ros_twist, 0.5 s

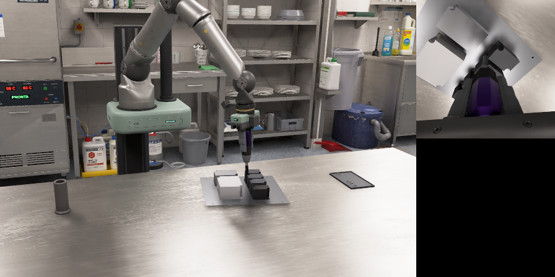R 479 299 148, 7 5 -100, -54 84 1, 31. Base. Camera 1755 -285 595, -90 31 -29, 32 95 2

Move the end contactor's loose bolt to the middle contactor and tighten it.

twist: {linear: {x: 0.001, y: 0.000, z: -0.002}, angular: {x: 0.01, y: 0.01, z: -0.01}}
gripper: {position: 0.021}
cmd_vel: {linear: {x: 0.000, y: 0.000}, angular: {z: 0.000}}
